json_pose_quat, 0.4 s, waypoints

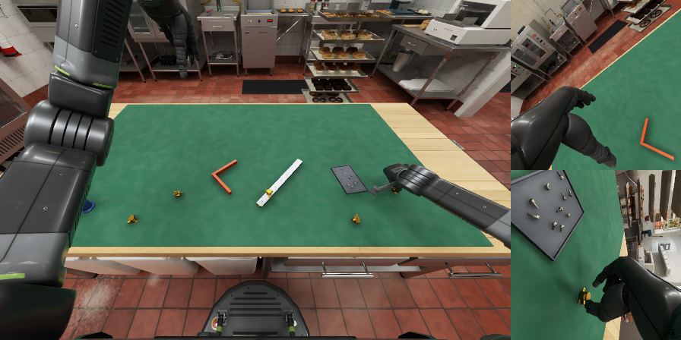R 501 -555 42, 0 -58 -82, 100 1 0, 15, tips 15 26 124, 15 68 126, 6 44 74, -10 40 66, -22 39 60. L 582 162 448, 0 0 -100, -100 0 0, 96, tips 15 12 123, 21 -106 124, 4 -106 125, -13 -107 122, -28 -104 102. Base. Head 0 46. Camera 103 -2 595, 65 0 -76, 0 -100 0
{"right": {"position": [0.501, -0.555, 0.042], "rotation": [0.213, 0.670, 0.678, -0.213], "gripper": 0.015, "thumb": [0.015, 0.026, 0.124], "index": [0.015, 0.068, 0.126], "middle": [0.006, 0.044, 0.074], "ring": [-0.010, 0.040, 0.066], "little": [-0.022, 0.039, 0.060]}, "left": {"position": [0.582, 0.162, 0.448], "rotation": [0.001, -0.707, 0.708, 0.001], "gripper": 0.096, "thumb": [0.015, 0.012, 0.123], "index": [0.021, -0.106, 0.124], "middle": [0.004, -0.106, 0.125], "ring": [-0.013, -0.107, 0.122], "little": [-0.028, -0.104, 0.102]}, "base": [0.000, 0.000, 0.000], "head": [0.000, 0.797]}

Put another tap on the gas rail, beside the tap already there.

{"right": {"position": [0.502, -0.576, 0.017], "rotation": [0.213, 0.670, 0.678, -0.214]}}
